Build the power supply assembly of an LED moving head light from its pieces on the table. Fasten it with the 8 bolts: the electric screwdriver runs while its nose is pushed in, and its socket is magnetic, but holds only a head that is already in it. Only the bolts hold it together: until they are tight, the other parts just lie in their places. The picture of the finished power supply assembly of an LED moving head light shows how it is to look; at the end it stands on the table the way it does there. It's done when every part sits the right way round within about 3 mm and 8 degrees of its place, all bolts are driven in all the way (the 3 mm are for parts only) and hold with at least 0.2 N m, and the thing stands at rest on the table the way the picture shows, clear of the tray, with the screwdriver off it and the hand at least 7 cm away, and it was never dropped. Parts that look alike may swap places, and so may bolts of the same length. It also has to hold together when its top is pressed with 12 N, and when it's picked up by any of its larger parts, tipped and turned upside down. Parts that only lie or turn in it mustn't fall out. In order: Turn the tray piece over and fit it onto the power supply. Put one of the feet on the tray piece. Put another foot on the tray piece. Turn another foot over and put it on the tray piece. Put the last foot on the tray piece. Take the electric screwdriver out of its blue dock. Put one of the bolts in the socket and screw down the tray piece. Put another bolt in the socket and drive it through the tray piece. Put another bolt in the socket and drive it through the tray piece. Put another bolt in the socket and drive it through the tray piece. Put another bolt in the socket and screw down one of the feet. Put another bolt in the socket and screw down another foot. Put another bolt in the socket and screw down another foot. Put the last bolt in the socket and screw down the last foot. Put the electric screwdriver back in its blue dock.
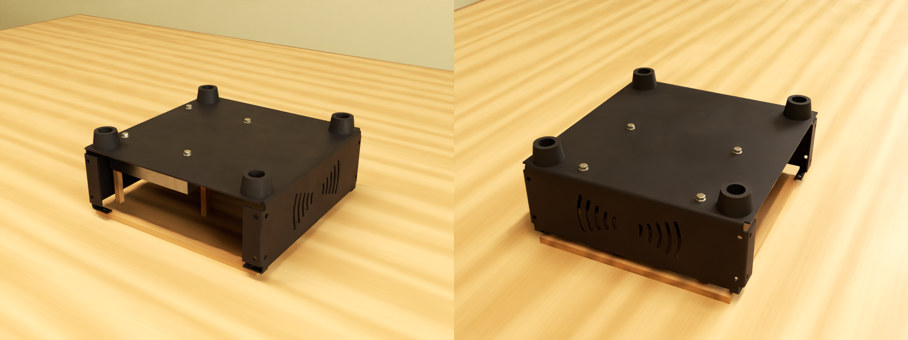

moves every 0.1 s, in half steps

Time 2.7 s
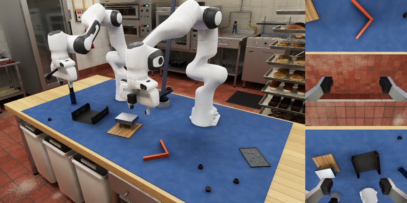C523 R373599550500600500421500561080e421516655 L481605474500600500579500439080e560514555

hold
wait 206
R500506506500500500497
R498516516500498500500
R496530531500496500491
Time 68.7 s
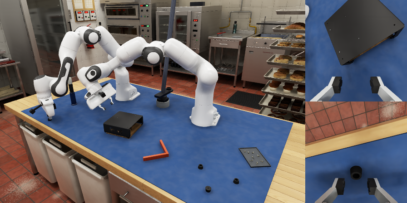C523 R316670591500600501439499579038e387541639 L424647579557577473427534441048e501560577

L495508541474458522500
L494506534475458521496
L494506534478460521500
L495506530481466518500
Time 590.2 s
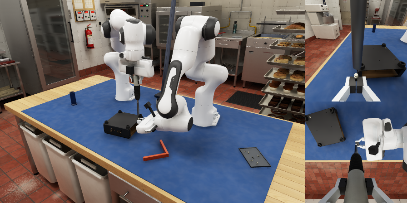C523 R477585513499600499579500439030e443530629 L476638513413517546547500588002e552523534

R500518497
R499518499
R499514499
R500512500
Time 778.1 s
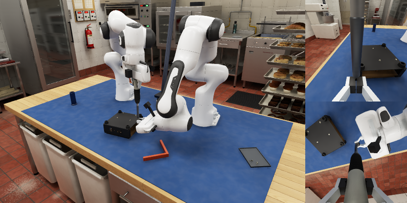C523 R476590513498600499556500417030e441531628 L476638513413517546547500588001e557524531

R494502503500536500500
R496502498500534500500
R499500496501534501500
R502500496501536501500
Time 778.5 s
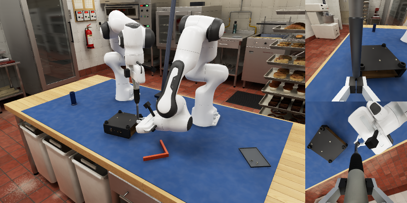C523 R476590513499600500532501405030e441531628 L475638513413517546547500588001e557523531

R504500499499536501500
R506500503499534501500
R503500503499534501500
R498500504500534500500
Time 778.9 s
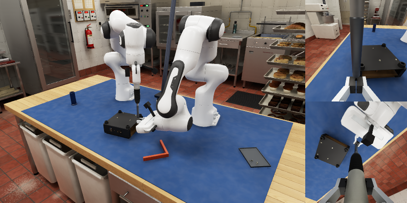C523 R476590513498600500506500400030e442531628 L476638513413517546547500588002e557523531

R496500501500534500500
R496500498500534500500
R499500499501536501500
R503500500501536501500
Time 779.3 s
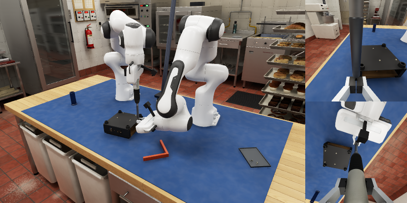C523 R476589513499600500479500402030e443531628 L476638513413517546547500588002e557523531

R501500501500546500500
R501500501500562500500
R500500500500572500500
R501500501500572500500
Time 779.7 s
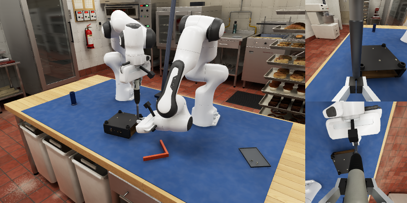C523 R476590513499600501437500422030e444531629 L476638513413517546547500588001e557523532

R500498500500552500500
hold
hold
hold
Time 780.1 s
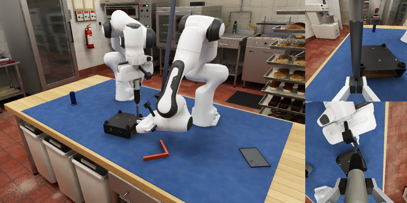C523 R476590513499600501425499433030e444531629 L476638513413517546547500588002e557523531

R500498500500500500500
hold
hold
Re486502497
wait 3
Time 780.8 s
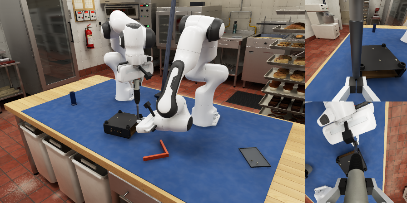C523 R476590513499600501425499433030e443531628 L476638513413517546547500588002e557523531

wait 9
L500500500500500500515
L500502500500500500511
hold
L500500500
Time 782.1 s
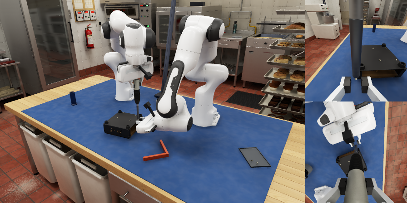C523 R476590513499600501425499433030e443531628 L476639513413517546547500588013e557524531

hold
hold
hold
R499490501
R500478503
